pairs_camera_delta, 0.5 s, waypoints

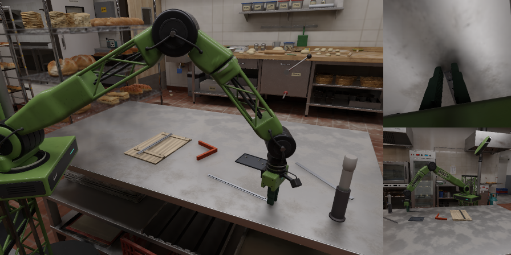R 287 270 913, 2 92 38, -65 30 -70, 19. Base. Camera 601, -3 -93 -38

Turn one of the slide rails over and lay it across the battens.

position x=-3 y=-12 z=-3 rotation rx=-0.1 ry=+0.0 rz=-0.1 grip=+1 | base forward=+0 left=+0 turn_left=+0.0
